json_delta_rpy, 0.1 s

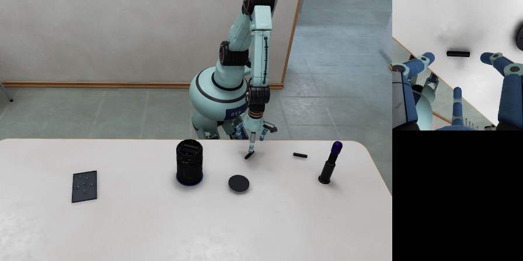R 328 -163 84, 0 0 -100, -17 -99 0, 89, tips 0 -53 147, 45 26 147, -46 26 146. Base. Camera 1106 -959 1109, -62 41 -66, 54 84 1

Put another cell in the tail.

{"arm": {"position": {"x": 0.9, "y": -0.5, "z": -2.5}, "grip": 0.61, "thumb": {"thumb_x": 0.0, "thumb_y": 0.9, "thumb_z": 0.0}, "middle": {"middle_x": 1.3, "middle_y": -0.1, "middle_z": 0.0}}}
